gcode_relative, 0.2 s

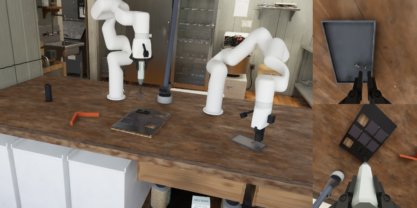R 284 -81 291, -1 1 -100, 54 -84 -1, 34. L 414 572 44, 3 6 -100, -87 50 0, 10. Camera 1652 373 604, -91 -24 -35, -27 96 5

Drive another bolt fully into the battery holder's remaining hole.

T1 G91 G1 X0.0 Y0.0 Z0.0 A0.0 B0.0 C0.0 S0.0
T2 G91 G1 X-0.1 Y-0.1 Z0.0 A0.6 B-0.4 C0.5 S9.9
